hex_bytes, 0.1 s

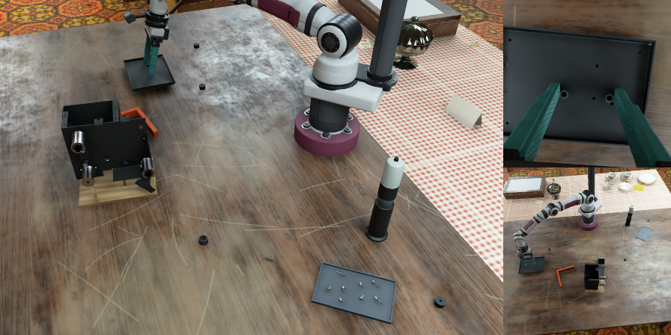R -313 767 1350, -25 96 -9, -34 0 94, 64. Camera 795, 1 66 75, 100 -1 0

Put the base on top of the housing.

8197FC7C1800800800542
